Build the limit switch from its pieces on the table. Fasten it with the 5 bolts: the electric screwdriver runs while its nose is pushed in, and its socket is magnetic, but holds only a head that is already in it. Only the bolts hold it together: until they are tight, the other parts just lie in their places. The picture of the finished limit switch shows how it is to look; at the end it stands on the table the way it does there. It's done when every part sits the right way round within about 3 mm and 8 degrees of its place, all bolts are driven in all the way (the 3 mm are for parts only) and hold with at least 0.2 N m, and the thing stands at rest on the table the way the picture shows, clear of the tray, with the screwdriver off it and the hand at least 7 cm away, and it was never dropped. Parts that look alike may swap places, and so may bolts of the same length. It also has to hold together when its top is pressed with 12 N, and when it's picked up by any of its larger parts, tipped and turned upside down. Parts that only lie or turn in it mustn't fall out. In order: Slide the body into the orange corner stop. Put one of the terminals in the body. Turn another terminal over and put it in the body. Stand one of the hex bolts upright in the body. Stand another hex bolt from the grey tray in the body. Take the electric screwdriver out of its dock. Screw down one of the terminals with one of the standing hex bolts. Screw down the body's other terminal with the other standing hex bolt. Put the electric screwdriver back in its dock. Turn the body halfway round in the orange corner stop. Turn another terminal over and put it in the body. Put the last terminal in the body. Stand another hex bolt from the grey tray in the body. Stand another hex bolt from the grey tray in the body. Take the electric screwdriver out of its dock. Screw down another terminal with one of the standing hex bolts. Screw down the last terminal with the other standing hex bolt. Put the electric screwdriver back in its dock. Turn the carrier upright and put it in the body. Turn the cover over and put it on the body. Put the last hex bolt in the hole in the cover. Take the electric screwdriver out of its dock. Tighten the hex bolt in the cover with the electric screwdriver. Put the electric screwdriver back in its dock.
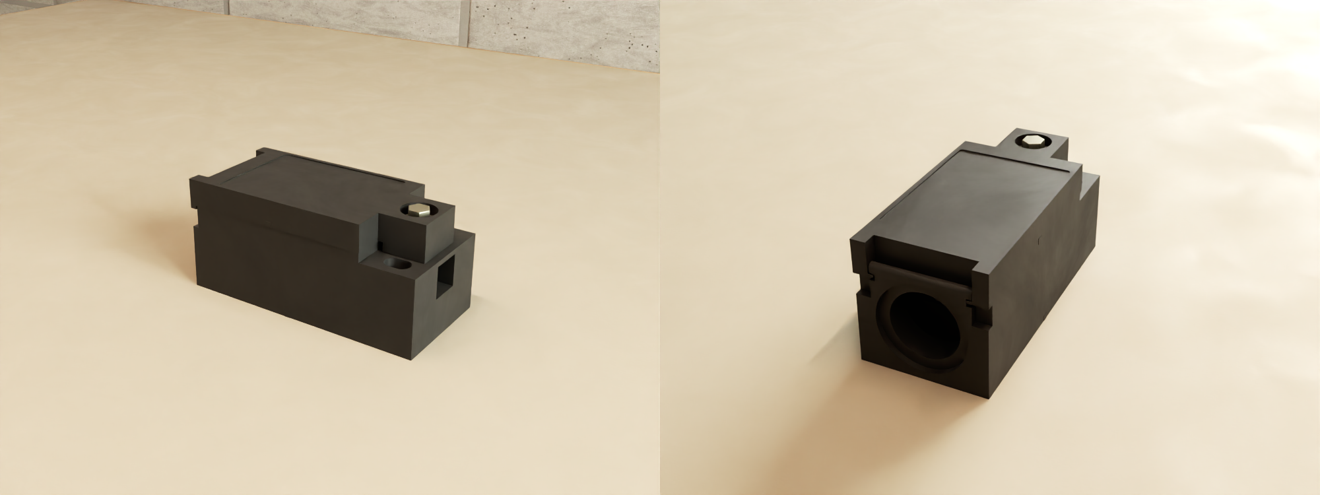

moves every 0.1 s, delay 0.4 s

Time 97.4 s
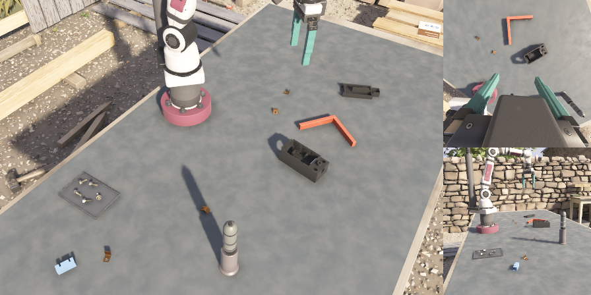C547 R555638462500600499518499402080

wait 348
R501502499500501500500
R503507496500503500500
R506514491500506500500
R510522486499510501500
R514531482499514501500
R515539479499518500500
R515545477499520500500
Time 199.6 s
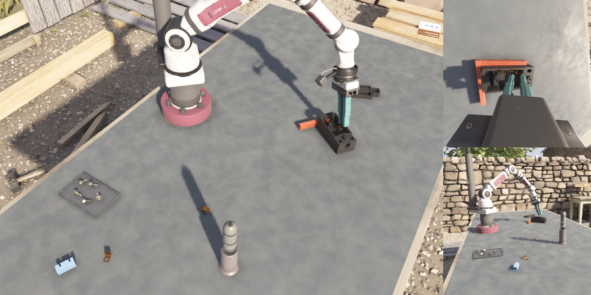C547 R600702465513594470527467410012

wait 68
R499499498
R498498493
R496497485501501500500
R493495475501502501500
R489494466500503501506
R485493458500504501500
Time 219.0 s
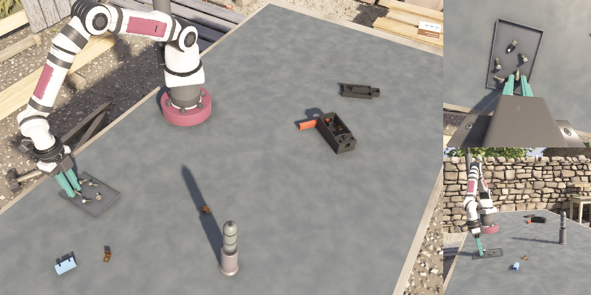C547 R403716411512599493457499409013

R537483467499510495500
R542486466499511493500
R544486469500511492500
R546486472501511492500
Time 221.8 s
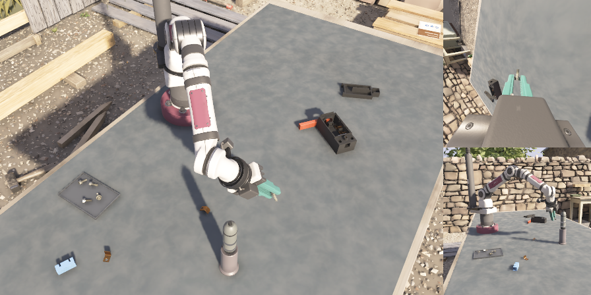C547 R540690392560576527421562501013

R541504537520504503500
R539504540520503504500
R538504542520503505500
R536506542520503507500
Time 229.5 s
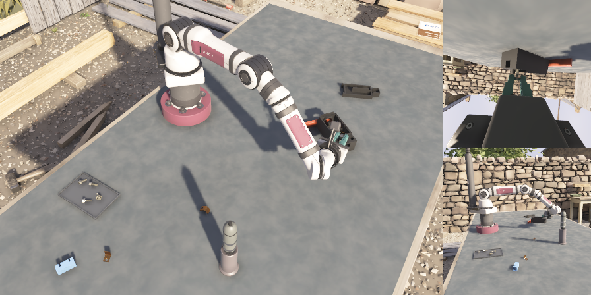C547 R596703454548537580415499552013

hold
hold
hold
hold
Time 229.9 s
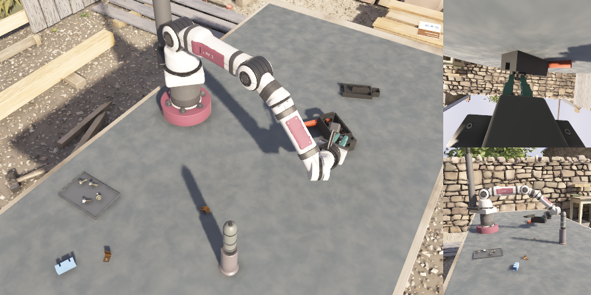C547 R596704454548537580415499552013

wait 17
R500500500500500500515
R500500500500500500505
hold
hold
hold
hold
hold
hold
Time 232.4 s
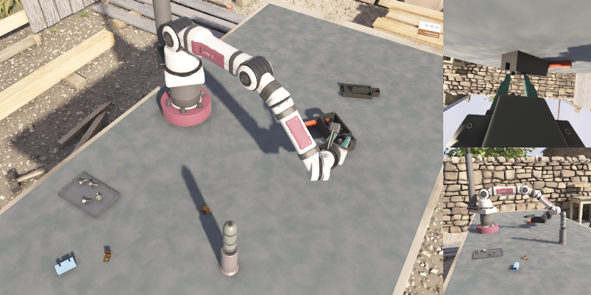C547 R596704454548537580415499552028

hold
R499497498
R497493495
R496490494
R496488493
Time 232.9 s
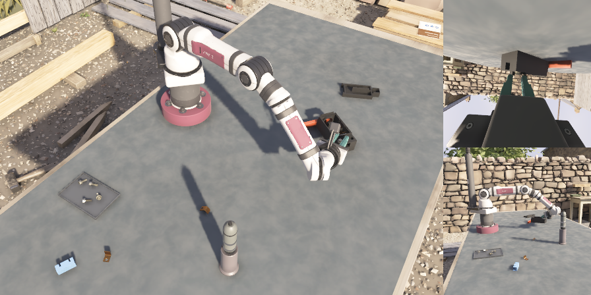C547 R596704454548537580415499552018

R497491495
hold
hold
hold
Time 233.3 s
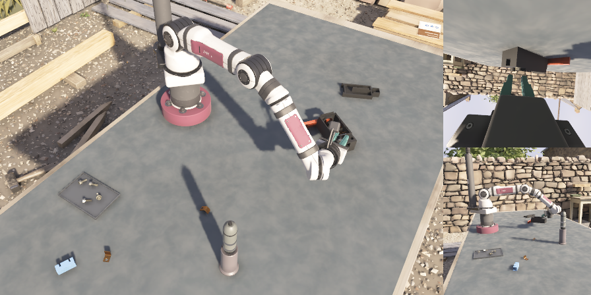C547 R595701452548537580415499552018

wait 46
R498500497500501501500
R495501492499502503500
R489501484498504506500
R481502476497506510500
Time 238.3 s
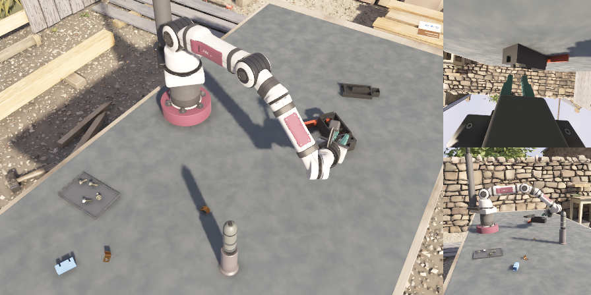C547 R594700451548537580415499552018

R473504468496509513500
R466505463495512515500
R461506461495513516500
R457506461495513517500
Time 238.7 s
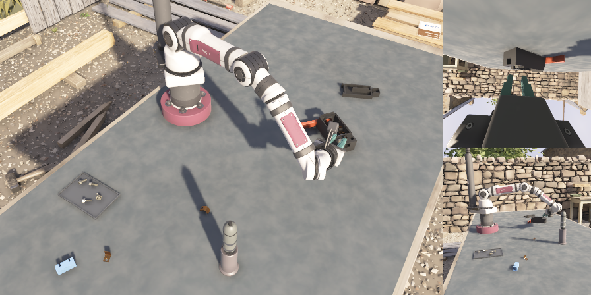C547 R592700448549540578416496555018

R456505462496514517500
R454505463496514517500
R453506465495514516500
R453505466495514515500
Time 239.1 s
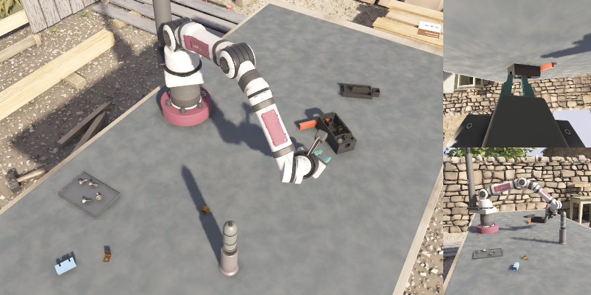C547 R576702431551556565431482570018

R452504468496515515500
R450504470496515515500
R449504473496515515500
R448504475496516514500
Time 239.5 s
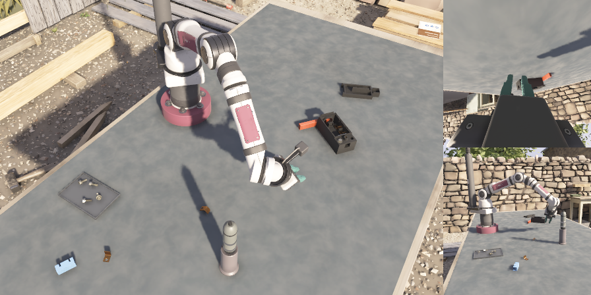C547 R556704415549571550453474584018

R447503477496516514500
R446502479497516514500
R445501481497516513500
R444501483497516513500
